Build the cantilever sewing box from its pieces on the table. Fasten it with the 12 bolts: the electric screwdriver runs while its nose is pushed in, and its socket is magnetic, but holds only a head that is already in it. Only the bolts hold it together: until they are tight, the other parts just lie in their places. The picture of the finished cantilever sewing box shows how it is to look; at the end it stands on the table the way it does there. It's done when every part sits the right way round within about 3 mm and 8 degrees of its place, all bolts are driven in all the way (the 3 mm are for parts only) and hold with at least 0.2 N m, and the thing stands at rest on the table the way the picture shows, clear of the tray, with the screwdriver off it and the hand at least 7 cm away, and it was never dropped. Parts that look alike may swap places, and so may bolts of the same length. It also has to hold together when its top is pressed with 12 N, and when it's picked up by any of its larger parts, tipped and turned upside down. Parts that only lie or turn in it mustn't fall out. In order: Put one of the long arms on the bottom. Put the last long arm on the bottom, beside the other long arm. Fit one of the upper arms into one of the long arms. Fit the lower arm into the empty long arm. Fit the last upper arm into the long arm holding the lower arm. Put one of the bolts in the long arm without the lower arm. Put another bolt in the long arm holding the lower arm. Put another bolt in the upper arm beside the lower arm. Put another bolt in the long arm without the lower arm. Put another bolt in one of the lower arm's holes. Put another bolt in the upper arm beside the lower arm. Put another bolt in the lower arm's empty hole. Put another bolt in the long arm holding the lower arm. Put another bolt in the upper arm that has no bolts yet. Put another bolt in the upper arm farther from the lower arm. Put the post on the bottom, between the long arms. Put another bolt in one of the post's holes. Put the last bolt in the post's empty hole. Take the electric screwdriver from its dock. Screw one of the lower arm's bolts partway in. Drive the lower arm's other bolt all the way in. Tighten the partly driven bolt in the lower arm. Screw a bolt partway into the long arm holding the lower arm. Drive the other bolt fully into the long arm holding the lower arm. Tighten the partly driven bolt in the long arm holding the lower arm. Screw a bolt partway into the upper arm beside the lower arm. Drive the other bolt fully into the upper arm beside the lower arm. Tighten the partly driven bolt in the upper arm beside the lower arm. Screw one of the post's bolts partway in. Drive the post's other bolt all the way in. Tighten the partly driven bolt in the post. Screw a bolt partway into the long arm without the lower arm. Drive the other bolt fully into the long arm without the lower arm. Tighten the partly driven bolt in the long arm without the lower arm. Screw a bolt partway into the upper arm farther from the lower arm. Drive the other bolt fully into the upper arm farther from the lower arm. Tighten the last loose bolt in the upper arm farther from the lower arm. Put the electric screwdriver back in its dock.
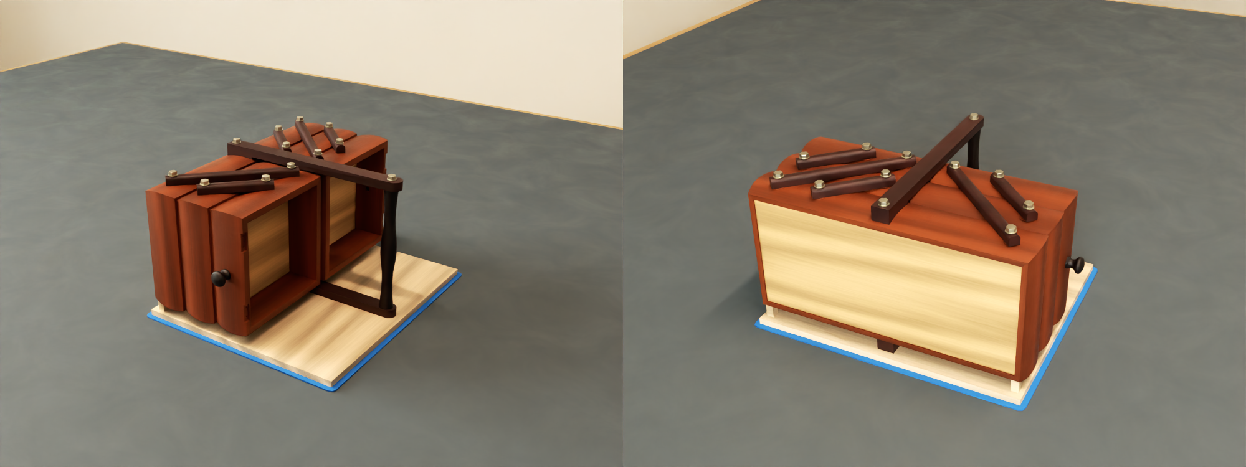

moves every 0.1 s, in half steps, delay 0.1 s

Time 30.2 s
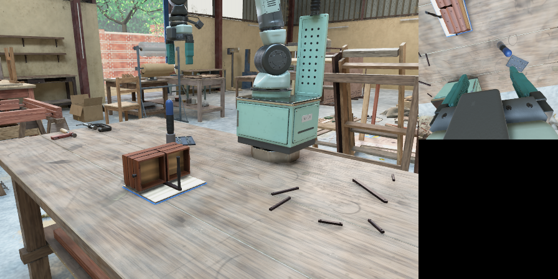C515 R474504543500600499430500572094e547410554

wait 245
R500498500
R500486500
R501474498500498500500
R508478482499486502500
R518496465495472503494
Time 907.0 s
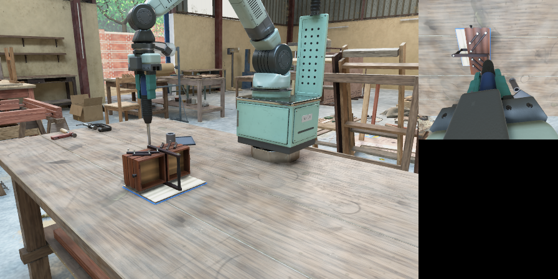C515 R452528489500600500418501557031e516429520

hold
hold
R502508500
hold
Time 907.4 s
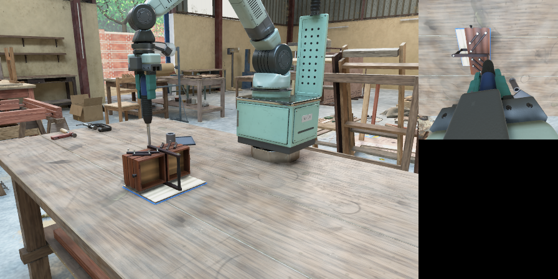C515 R452528489500600500418500557031e516429520

hold
hold
hold
hold
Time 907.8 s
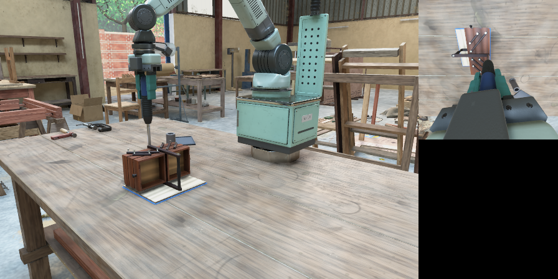C515 R452529489500600500418500557031e516429520

hold
hold
hold
R500508500
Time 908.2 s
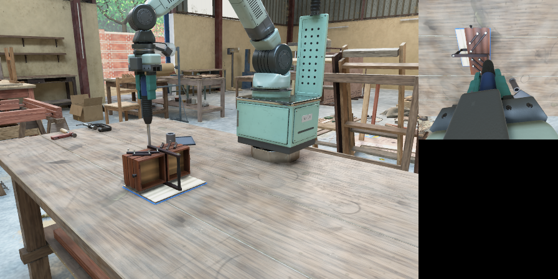C515 R452529489500600500418500557031e516429520

hold
hold
hold
hold
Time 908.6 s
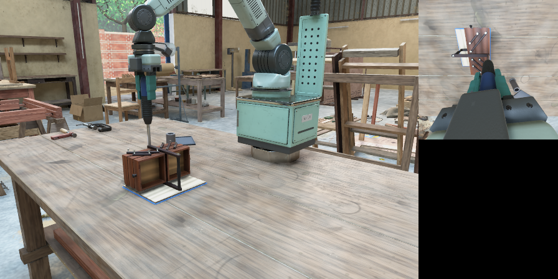C515 R452529489500600500418500557031e516430520

hold
R502506501
hold
R502508500
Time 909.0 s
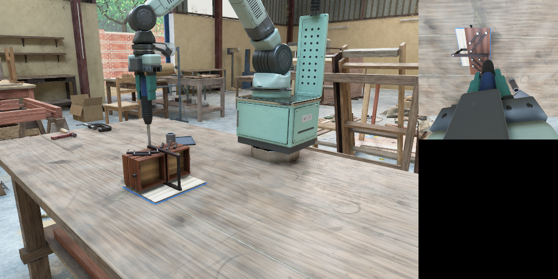C515 R452529489500600500417500556031e516429520

hold
hold
R500506502
hold
hold
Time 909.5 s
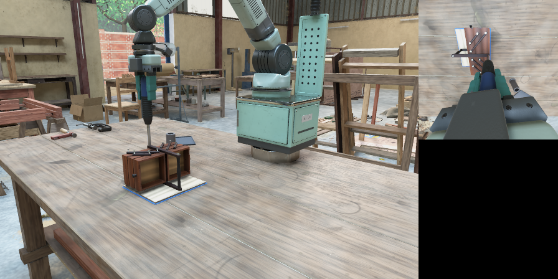C515 R452529489500600500417500556031e516430520

R502500500
R500496500
R500498500
hold
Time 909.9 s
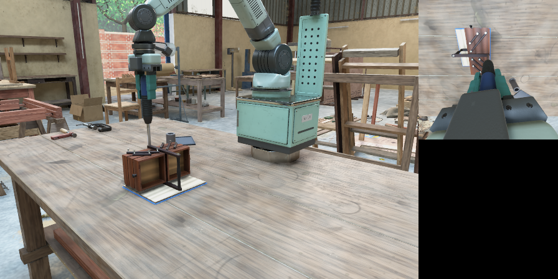C515 R452528489500600500417500557031e516429520

hold
hold
hold
hold
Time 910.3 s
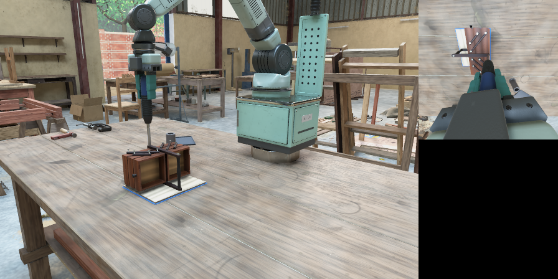C515 R452528489500600500418500557031e516429520

hold
R500498500
R500494500
R500492500
R500490500
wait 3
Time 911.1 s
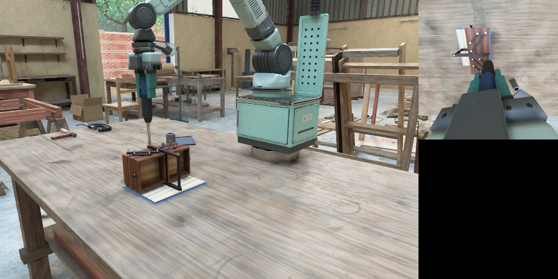C515 R452527489500600500418500557031e516429520

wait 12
R500496498
R497488495
R492482485
R480484468
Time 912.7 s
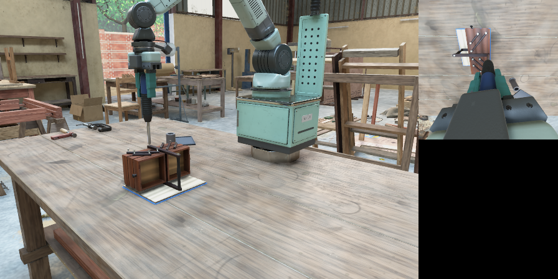C515 R452527489500600500418500557031e516429520

R470494454
R467498448
R472500453
R476500459
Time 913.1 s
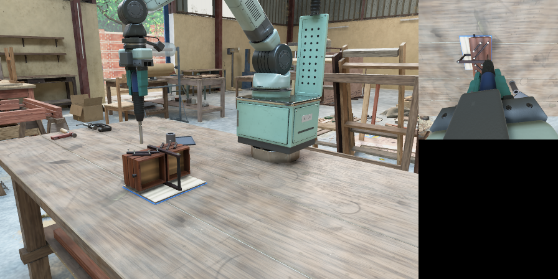C515 R446525481500600500418500557031e512434516

R479500464
R483498471
R485498479
R488498484
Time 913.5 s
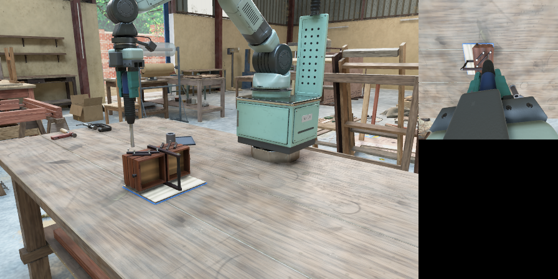C515 R442525473500600500417500556031e509440512

R491498490
hold
hold
hold
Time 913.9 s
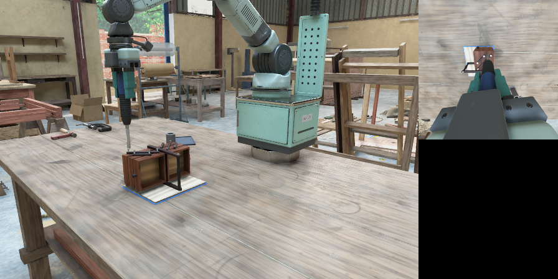C515 R440525471500600499417500556031e507442510

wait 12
R499498502
R497500505
R496500507
R498500507
R498500507
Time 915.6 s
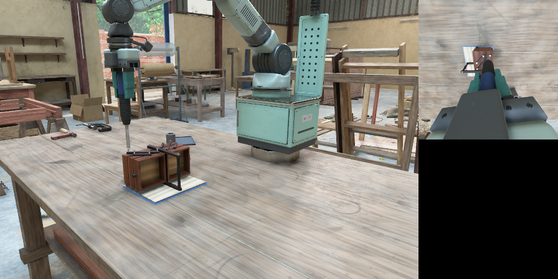C515 R440525472500600499417500557031e507442511

R498500507
R498500507
R498500507
R497500505
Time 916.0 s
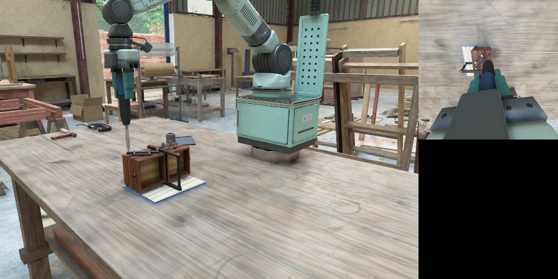C515 R439526473500600499417500556031e507442511

R499500502
R500502500
hold
R500500500
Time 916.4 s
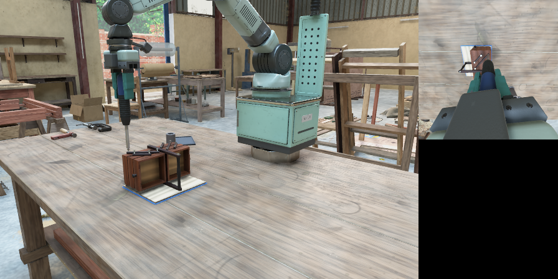C515 R439526474500600499417500556031e506442512

R500500500
R500502500
hold
R500502500
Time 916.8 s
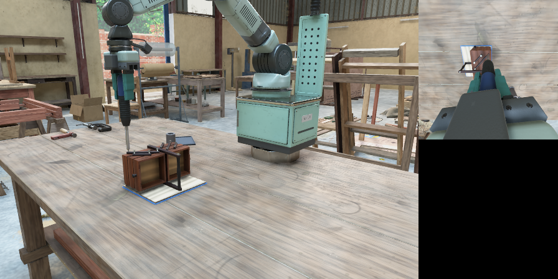C515 R439527473500600499417500556031e506442512

hold
R500498500500500500500
hold
hold
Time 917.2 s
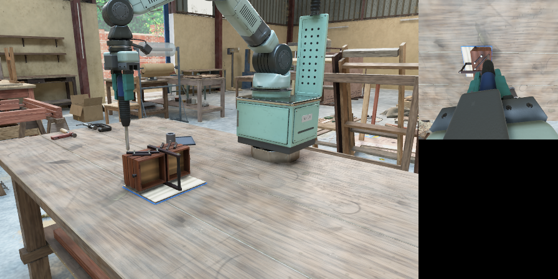C515 R439527473500600499417501556031e506442512

R500498500
hold
hold
hold
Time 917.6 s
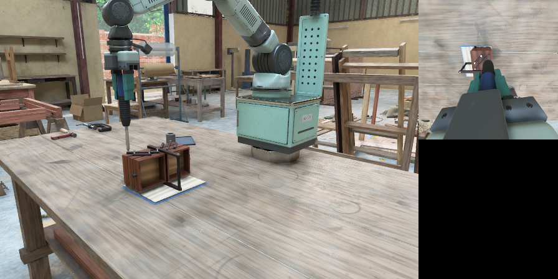C515 R439527473500600499417501556031e506442512

hold
hold
hold
hold
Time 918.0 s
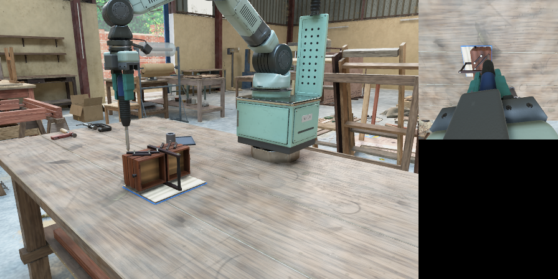C515 R439527473500600499417501556031e506442512

hold
R500500502
hold
hold
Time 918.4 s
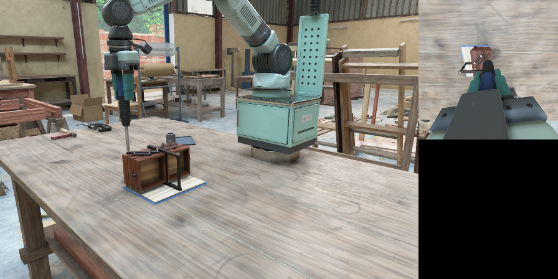C515 R439527473500600499417501556031e506442512

hold
hold
hold
hold
hold
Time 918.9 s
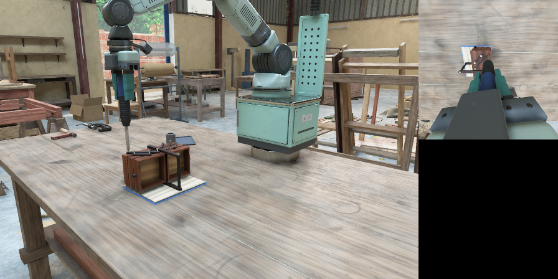C515 R439527474500600499417501556031e506442512

hold
R500498502502508500500
R500496502502516500500
R500496502502526500500
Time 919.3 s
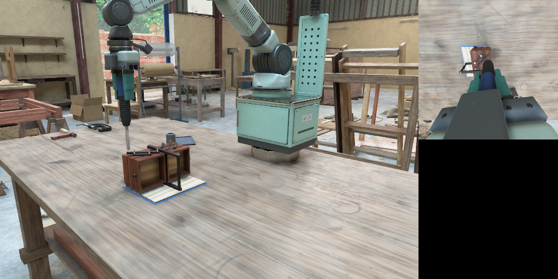C515 R439527474500600499420501560031e506442512

R500496500500534500500
R501496498500538500500
R500498500500534502500
R500498500500522502500
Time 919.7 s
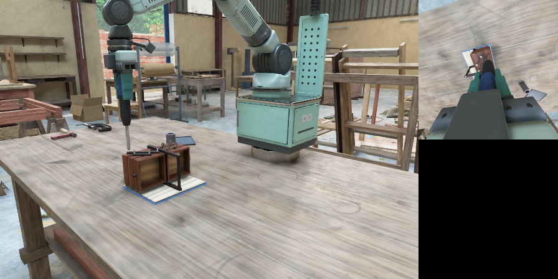C515 R439526474500600500436501577031e507442511

R500500500
R500500500
R500502502
R498502500498500500500
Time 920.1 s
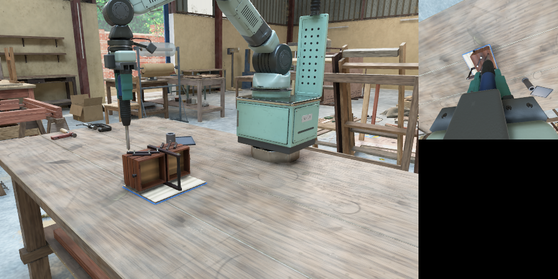C515 R439527474500600500441500581031e508442510

R496502499
R497502495
R501502494498500500500
R503502495
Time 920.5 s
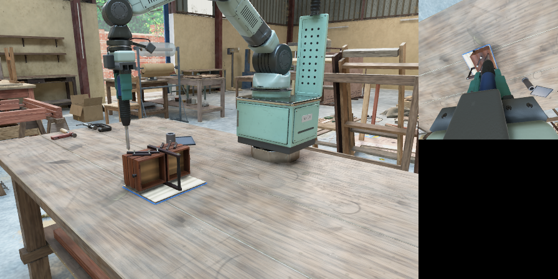C515 R439527474500600500442500581031e507443510

R504502501
R505502503
R503502503
R500502502
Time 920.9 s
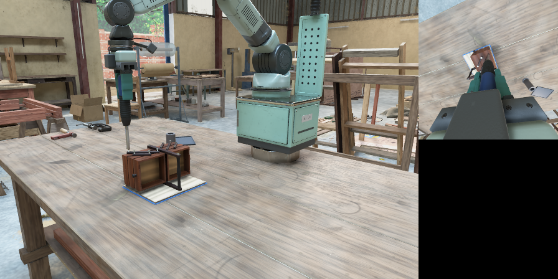C515 R439527474499600499442500581031e508442510

R498502500
hold
R500502498
hold
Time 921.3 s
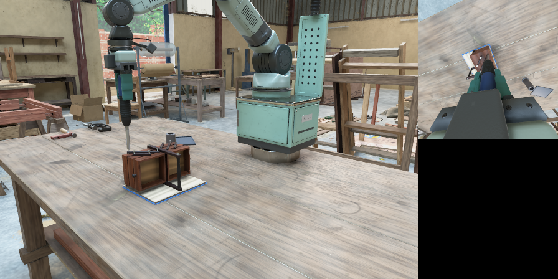C515 R439527474500600500442500581031e508442510

hold
hold
hold
hold
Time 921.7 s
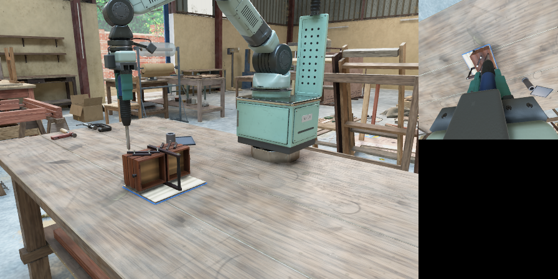C515 R439527474500600500442500581031e508442510

hold
hold
R500500498498504500500
R500498498498510500500
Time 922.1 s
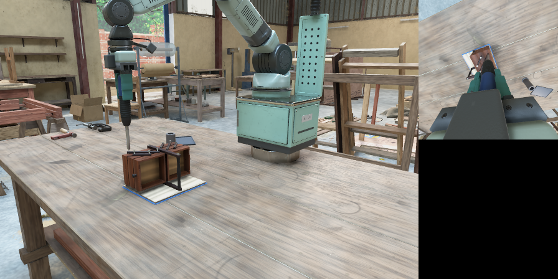C515 R439527474500600500442500581031e508442510

R500496498498520500500
R500496498498530500500
R500496500500536500500
R500496500500538500500
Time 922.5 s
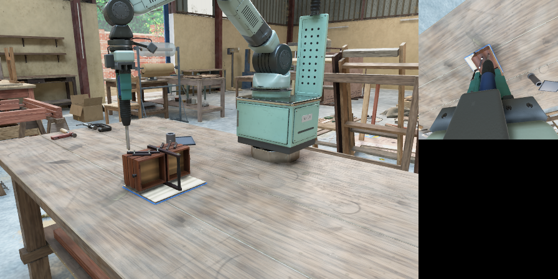C515 R439527474500600499456501590031e508442509

R500496500500532500500
R500498500
R500500498500504500500
R500502498
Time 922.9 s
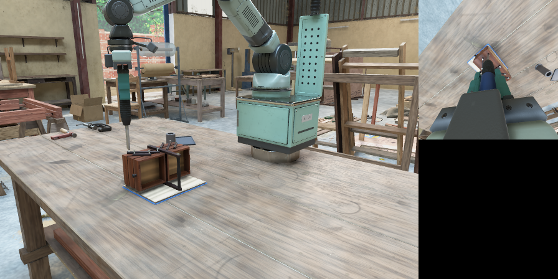C515 R439526474500600500473500596031e509442508

R502500500
R503500503
R501500504
R497500503
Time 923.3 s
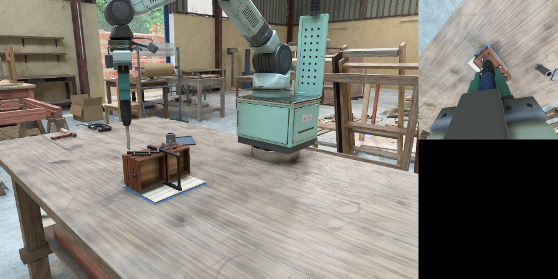C515 R439527474500600500473500596031e509442508

R496500501
R495500497
R497500497
R501500496
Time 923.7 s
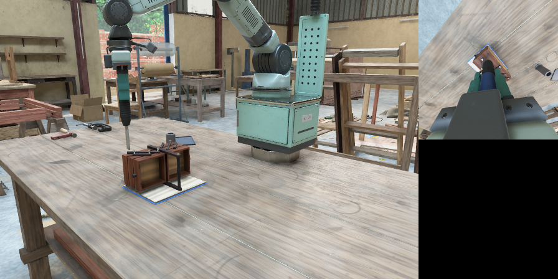C515 R439527474501600500473501596031e508443508

R504500499
hold
R502500501
R500502500
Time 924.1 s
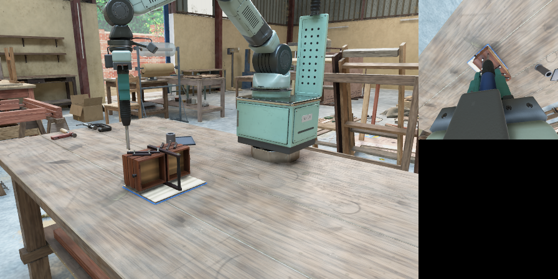C515 R439527474500600500473500596031e509442508

hold
hold
hold
hold
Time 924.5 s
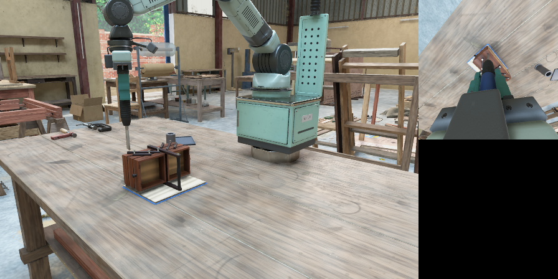C515 R439527474500600500473500596031e509443508

hold
hold
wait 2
R500498500498496500500
R499492502498492500500
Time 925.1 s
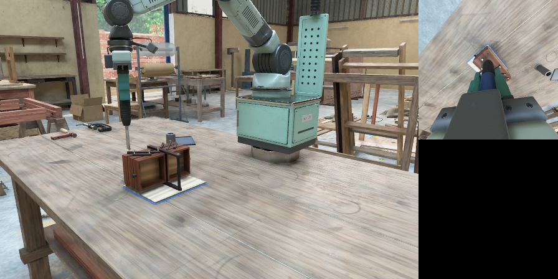C515 R439527474500600500473500596031e509443508

R499488502500486500500
R498488500500480500500
R494492501500480500500
R487496507500486500500
